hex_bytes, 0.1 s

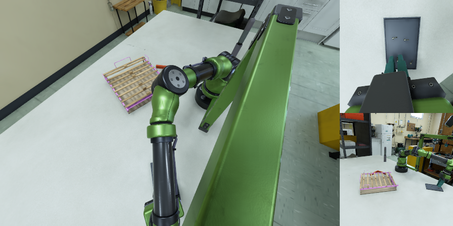R -26 486 -60, -10 97 24, 93 1 36, 11. Camera 528, 0 88 47, 100 0 0

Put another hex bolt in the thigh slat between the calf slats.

7F9801808800800800E18
